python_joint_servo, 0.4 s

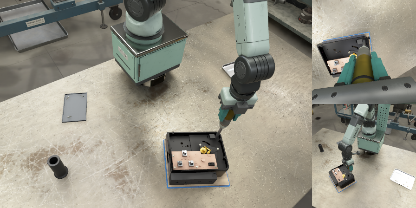R joints -20 37 -24 106 25 43 12, 473 -9 213, 0 5 -100, 52 85 4, 33. Camera 662 -489 829, -46 40 -80, 57 82 8
arm.servo_j([-0.340, 0.639, -0.423, 1.847, 0.438, 0.749, 0.209])
arm.gripper.move(0.033)

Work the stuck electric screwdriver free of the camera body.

arm.servo_j([-0.336, 0.638, -0.422, 1.841, 0.439, 0.758, 0.208])
arm.gripper.move(0.000)
